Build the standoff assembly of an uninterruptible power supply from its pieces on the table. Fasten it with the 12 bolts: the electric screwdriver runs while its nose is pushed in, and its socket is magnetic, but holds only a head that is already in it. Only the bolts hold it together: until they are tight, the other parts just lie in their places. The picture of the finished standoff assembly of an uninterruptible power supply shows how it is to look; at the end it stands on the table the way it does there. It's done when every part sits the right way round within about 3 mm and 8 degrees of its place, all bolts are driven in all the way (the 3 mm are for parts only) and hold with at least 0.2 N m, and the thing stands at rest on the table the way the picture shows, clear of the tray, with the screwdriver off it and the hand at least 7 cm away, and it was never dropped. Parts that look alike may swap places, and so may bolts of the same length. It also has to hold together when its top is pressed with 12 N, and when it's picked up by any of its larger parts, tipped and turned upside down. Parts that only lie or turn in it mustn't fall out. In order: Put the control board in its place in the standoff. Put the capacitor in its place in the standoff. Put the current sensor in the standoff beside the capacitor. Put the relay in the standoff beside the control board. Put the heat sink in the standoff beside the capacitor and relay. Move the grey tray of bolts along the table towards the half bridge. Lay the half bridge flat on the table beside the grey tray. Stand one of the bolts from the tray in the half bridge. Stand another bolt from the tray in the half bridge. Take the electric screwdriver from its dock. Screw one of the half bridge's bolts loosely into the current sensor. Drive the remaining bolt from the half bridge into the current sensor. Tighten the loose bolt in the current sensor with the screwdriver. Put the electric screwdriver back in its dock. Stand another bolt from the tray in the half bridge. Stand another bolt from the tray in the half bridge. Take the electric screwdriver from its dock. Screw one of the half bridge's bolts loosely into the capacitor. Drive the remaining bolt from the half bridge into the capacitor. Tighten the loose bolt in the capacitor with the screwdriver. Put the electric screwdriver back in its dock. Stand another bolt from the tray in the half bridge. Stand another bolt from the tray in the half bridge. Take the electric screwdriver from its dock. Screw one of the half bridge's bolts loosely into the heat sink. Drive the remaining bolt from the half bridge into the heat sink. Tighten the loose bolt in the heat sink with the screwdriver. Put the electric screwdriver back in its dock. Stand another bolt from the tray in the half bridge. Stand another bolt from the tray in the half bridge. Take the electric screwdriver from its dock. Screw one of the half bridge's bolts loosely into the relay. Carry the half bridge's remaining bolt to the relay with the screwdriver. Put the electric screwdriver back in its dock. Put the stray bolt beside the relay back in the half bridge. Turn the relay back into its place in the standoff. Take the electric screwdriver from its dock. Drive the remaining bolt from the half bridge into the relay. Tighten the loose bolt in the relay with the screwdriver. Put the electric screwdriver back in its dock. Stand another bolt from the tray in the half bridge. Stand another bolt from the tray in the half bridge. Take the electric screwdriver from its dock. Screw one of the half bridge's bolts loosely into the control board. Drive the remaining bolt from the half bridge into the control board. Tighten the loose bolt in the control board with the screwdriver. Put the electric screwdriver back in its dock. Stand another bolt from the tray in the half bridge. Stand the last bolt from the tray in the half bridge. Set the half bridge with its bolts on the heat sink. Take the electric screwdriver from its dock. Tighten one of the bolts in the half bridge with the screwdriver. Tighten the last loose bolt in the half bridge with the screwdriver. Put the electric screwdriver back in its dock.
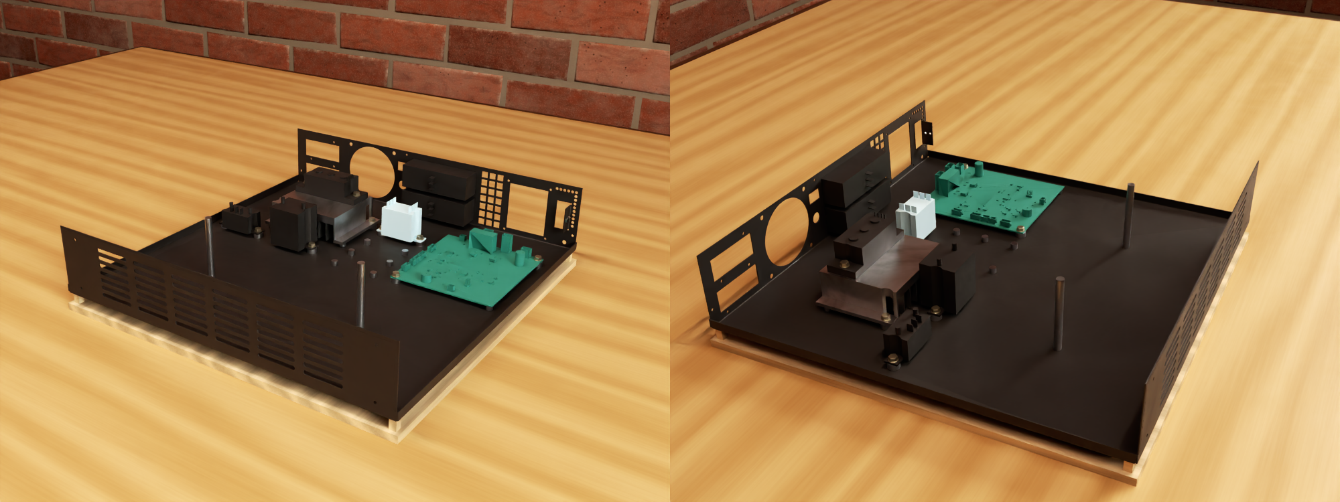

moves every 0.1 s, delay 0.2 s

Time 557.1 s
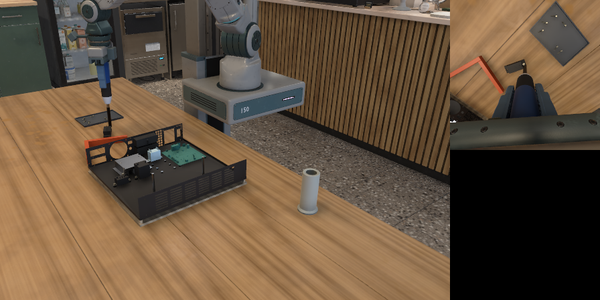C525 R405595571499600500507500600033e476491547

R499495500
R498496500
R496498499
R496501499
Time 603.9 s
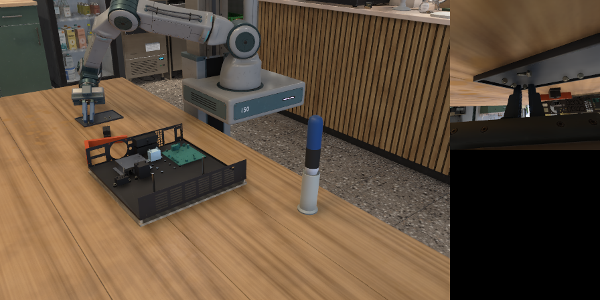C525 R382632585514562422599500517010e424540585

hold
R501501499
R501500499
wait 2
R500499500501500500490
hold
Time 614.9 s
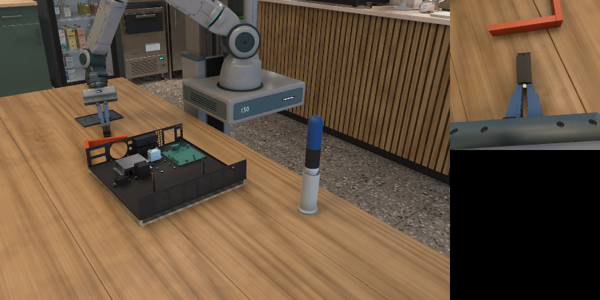C525 R400632572520587456405505469006e438508585

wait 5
R500501500
R500502500
R500503500
hold
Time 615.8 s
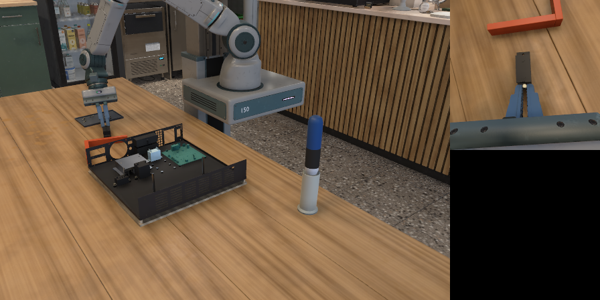C525 R400632572520587456405505469006e438509585

R500501500
hold
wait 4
R500500500500500500515
R500500500500500500506
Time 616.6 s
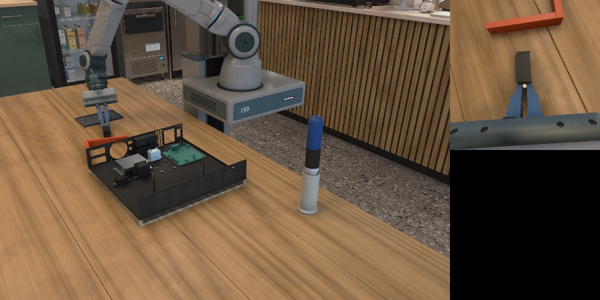C525 R400633572520587456405505469006e438509585

hold
hold
R500498500
R499493501
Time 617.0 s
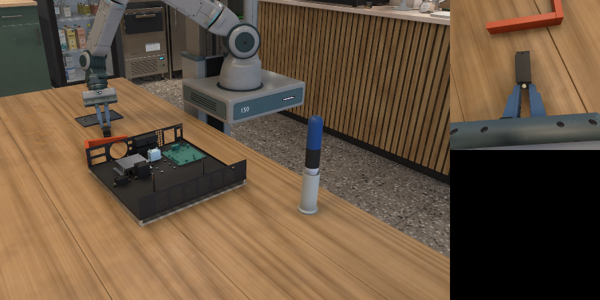C525 R400633572520587456405505469012e438509585

R498488504501502500500
R496485506503507500500
R495487508505513501500
R492492509508521502500
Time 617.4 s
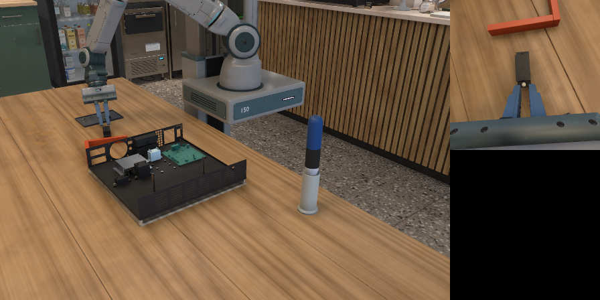C525 R399631572519588456405505470012e439508585

R491498510511526501500e511489484
R490500510512529500500
R491501509512529499500
R492500510512529499500
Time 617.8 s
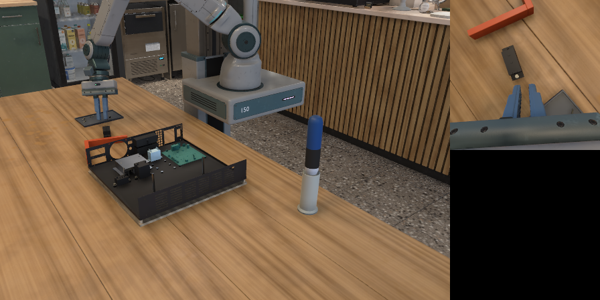C525 R396627577505593464400506502012e443502582

R492500510512529497500
R493500509511529496500
R493501509511529495500
R494500509510529494500
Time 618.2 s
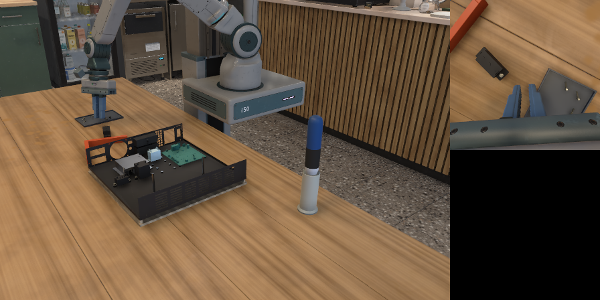C525 R393627581496598479410505543012e447501573

R494500508509529492500
R495499509508529491500e498522471
R496499509508529491500
R496500508507529490500
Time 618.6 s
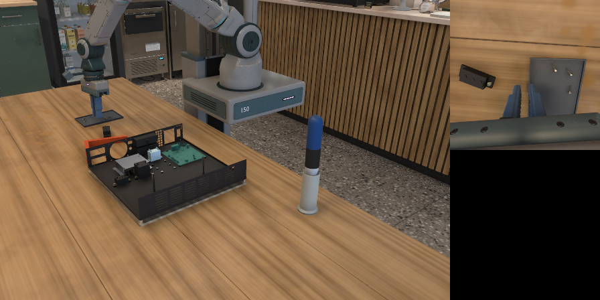C525 R390627585499600494435505576012e448506561

R496500508506528490500
R496500507505528489500
R496499506503529489500
R496499506502529488500
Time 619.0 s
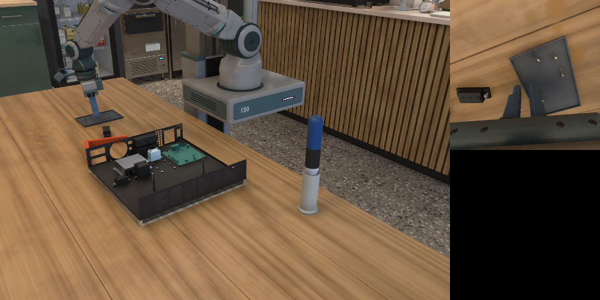C525 R389627588511599500466503594012e445516553

R496500506501529488500
R496500505499529488500
R496499504498529489500e482520519
R495498504497528489500
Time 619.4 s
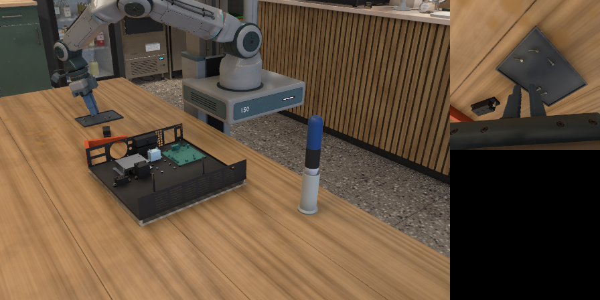C525 R387627590528596495512502599012e438525555

R494498503496528489500
R493498503494529489500
R493499503493529490504
R493498503493529491500
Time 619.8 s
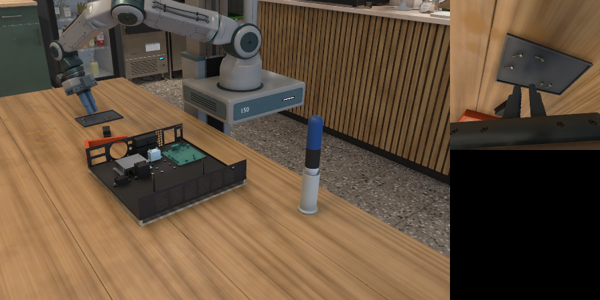C525 R385626591537590477550501586012e432532564

R493498502492528492500
R492498502491528493497
R491497503490528494500e494503524
R490497503489529495500
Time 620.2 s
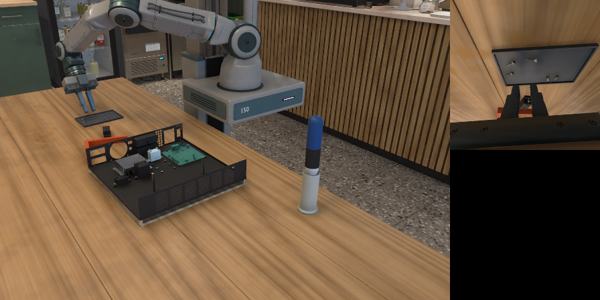C525 R383625592534581453581500559016e427535575

R490497504489529496500
R489497504488529497500
R490500504489526498500
R492505503491520499500
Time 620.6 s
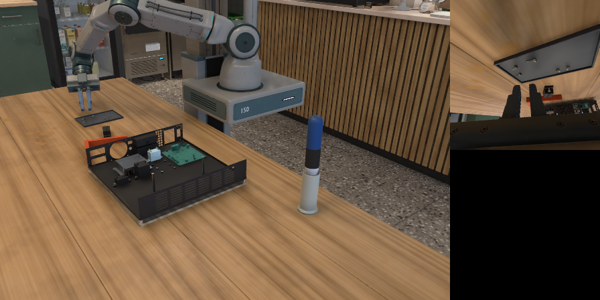C525 R379624594516571431597500522013e425535585

R494509502494514499500
R497512501
R499510500
R500506499
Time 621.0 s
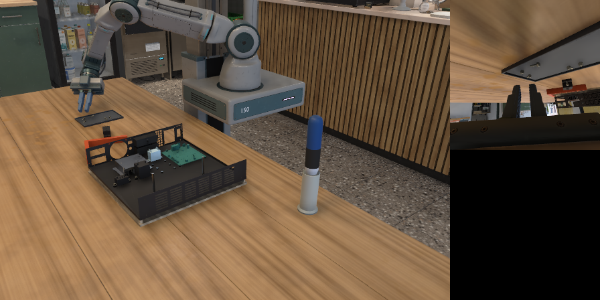C525 R375627595497562422600499496013e425535591

hold
hold
hold
hold
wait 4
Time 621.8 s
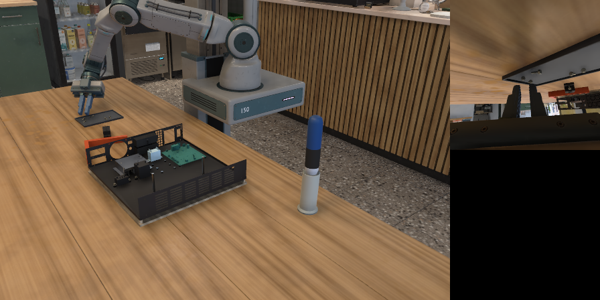C525 R375629595497562422600499496013e424537592

R500501500500503500500
R500503500500506500497
R499504499500510500507e501497494
R499506499500512500500
R499506499500510500500
R499506500500507500500
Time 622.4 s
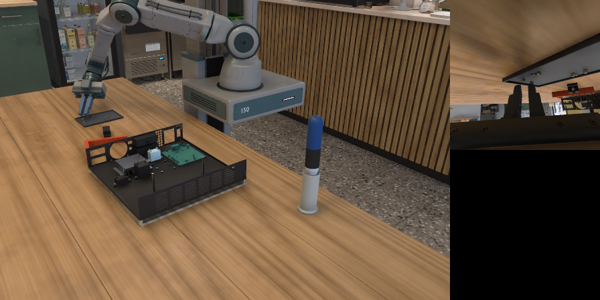C525 R375630594491562422599499488010e425536591

R499505500
hold
R500501501
hold
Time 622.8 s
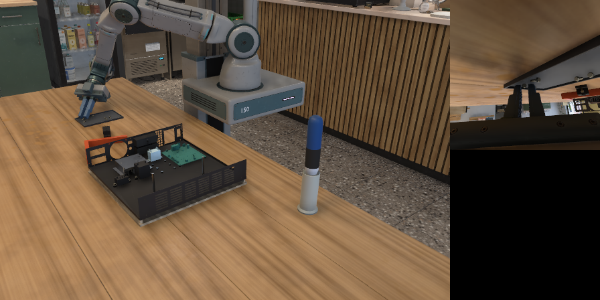C525 R375632594483562423598499478010e425535590

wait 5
R500500500
R500499500
hold
hold
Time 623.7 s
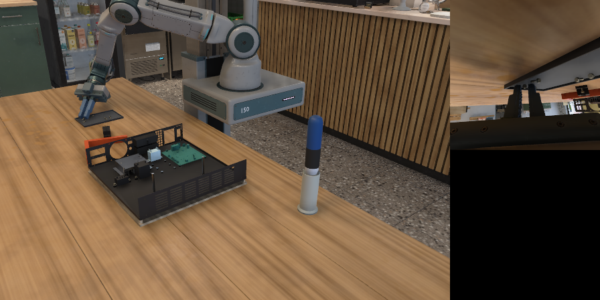C525 R375632594483562423597499478010e425535590

R500500500500500500490
hold
hold
hold
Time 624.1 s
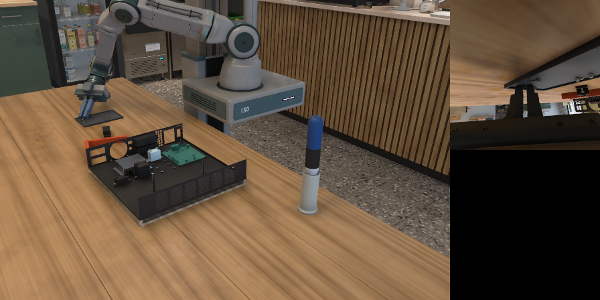C525 R375632594483562423597499478006e425535590

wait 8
R500498500
R500493500
R502486498502499500500
R507479493507497499500
R513476485513495498500
R518477477521492496500
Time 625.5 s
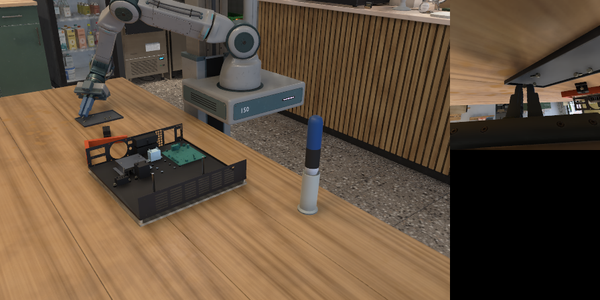C525 R375630594483562423597499478006e426533589

R522482472526490496500
R524489471528489496500e535476433
R525496472529490497500
R524500473529490498500
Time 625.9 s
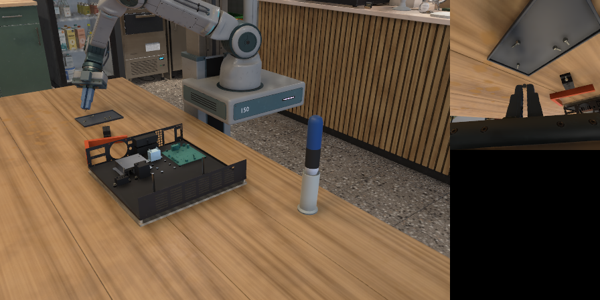C525 R380621588491578437599500486006e435519571

R522501473529489500500
R522502474529489501500
R522503473529489501500e550514437
R521502473529490502500
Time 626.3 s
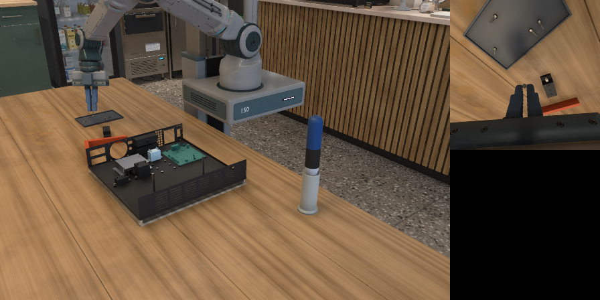C525 R391619575500597476600500502006e451515546

R521502473529490504500
R520504473528490505500
R519508474526490505500
R515512479522492505500
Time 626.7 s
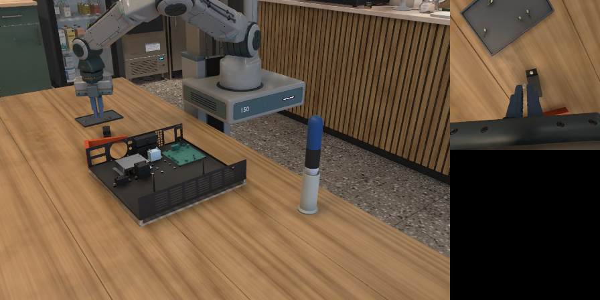C525 R400620564498599516599500516006e472522522

R511514486516494504500
R506514493
R502512498
Re500507498
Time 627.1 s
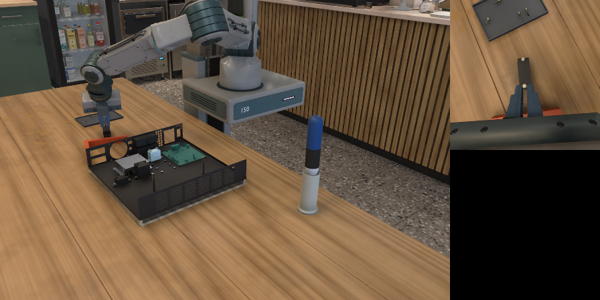C525 R406624555488589545596500528006e491538507

R500502500
hold
hold
hold
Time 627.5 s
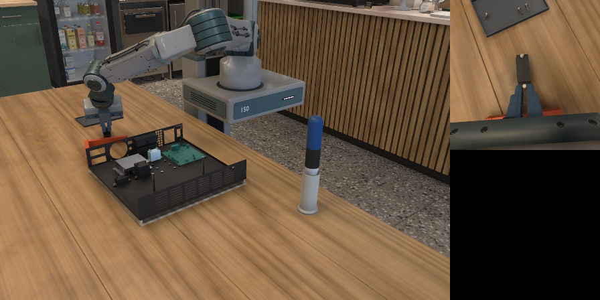C525 R407627555487588546596499528006e492542506

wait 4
R500501501
R499505501501500499500
R499509501501500498500
R499509501501500498500
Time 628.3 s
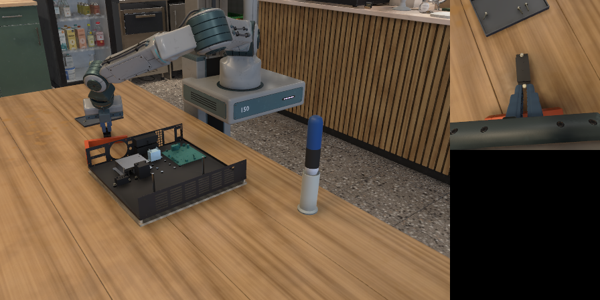C525 R407628555487588546596499528006e492542506

R500507501500500498500
R500505501
R500504500
hold
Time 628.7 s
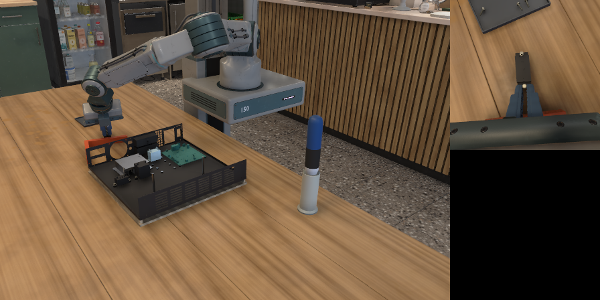C525 R407631555490588547596496528006e490544506

R500502500
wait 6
R500501500
R500500500
R500499500
R500498500
R500497499
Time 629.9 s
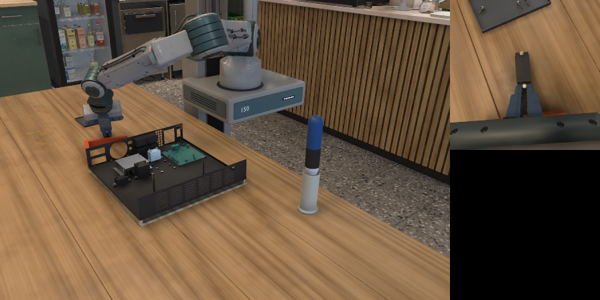C525 R406631555490588547596496528006e489545506

hold
R500500499
R500502500
R501503500
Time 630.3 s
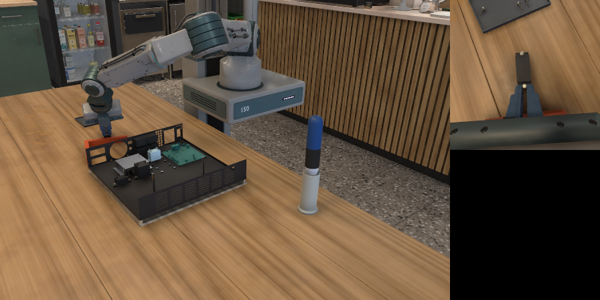C525 R406631555490588547596496528006e490544506

R501503500
hold
hold
hold
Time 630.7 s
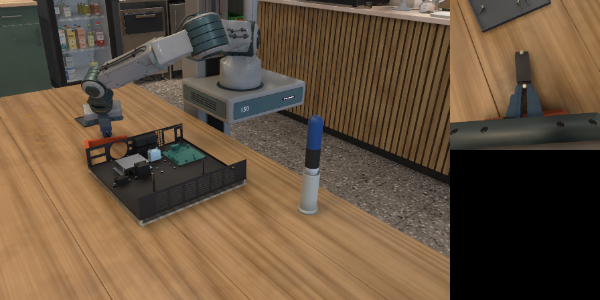C525 R407631555490588547596496528006e490544506

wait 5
R500501500
R500500500
R500499500
R500498501
R500498502
R499499502
R499501501
